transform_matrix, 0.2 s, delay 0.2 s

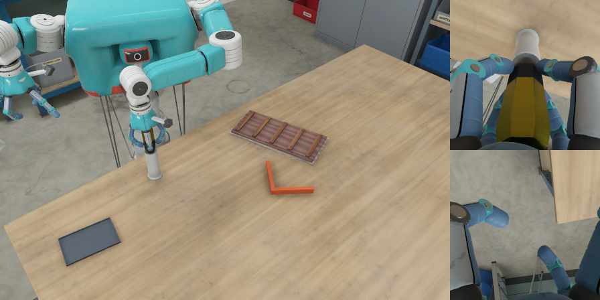R 395 -318 268, 0 0 -100, 83 -56 0, 46, tips 0 -30 111, 96 0 109, 0 29 111, -96 0 109. L 462 -14 141, -1 3 -100, 100 3 -1, 34, tips 0 26 121, 25 0 122, 0 -22 121, -22 0 121. Base. Camera 1352 -19 903, -71 19 -68, 26 96 0
right matrix: 0.560 0.829 0.000 0.395 0.829 -0.560 0.000 -0.318 0.000 -0.001 -1.000 0.268; gripper: 0.046; thumb: 0.000 -0.030 0.111; index: 0.096 0.000 0.109; middle: 0.000 0.029 0.111; ring: -0.096 0.000 0.109
left matrix: -0.027 1.000 -0.013 0.462 0.999 0.027 0.028 -0.014 0.029 -0.012 -1.000 0.141; gripper: 0.034; thumb: 0.000 0.026 0.121; index: 0.025 0.000 0.122; middle: 0.000 -0.022 0.121; ring: -0.022 0.000 0.121
base: 0.000 0.000 0.000

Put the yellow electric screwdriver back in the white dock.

right matrix: 0.560 0.829 0.000 0.395 0.829 -0.560 0.000 -0.318 0.000 0.000 -1.000 0.269
left matrix: -0.028 1.000 -0.013 0.462 0.999 0.028 0.029 -0.014 0.029 -0.012 -0.999 0.141; gripper: 0.064; thumb: 0.000 0.039 0.123; index: 0.039 0.000 0.123; middle: 0.000 -0.038 0.123; ring: -0.038 0.000 0.123
